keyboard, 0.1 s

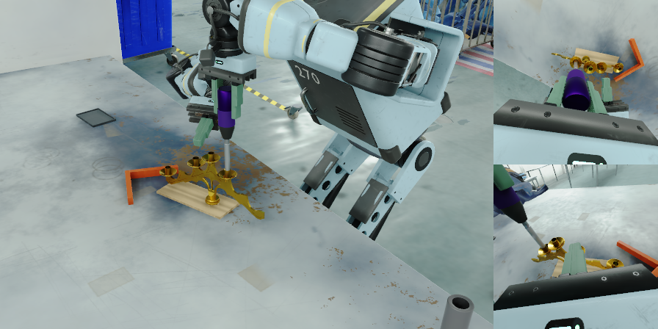R -107 544 1105, -27 34 -90, -96 0 29, 0. L -38 434 1023, -1 100 -1, -80 0 60, 36. Base. Camera 1442, 0 48 88, 100 -1 0

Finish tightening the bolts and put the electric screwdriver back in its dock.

L> x35
